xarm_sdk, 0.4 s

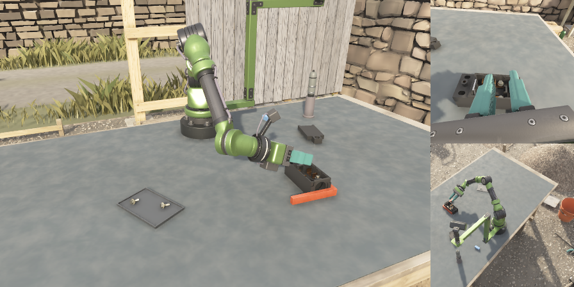R 497 100 99, 6 93 -35, 97 3 24, 25. Camera 1104 -386 493, -84 33 -43, 37 93 -1
arm.set_servo_cartesian([497.4, 100.2, 98.9, 145.8, -64.7, 123.3])
arm.set_gripper_position(225)

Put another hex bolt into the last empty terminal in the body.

arm.set_servo_cartesian([486.4, 26.6, 104.4, 131.7, -36.2, 148.7])
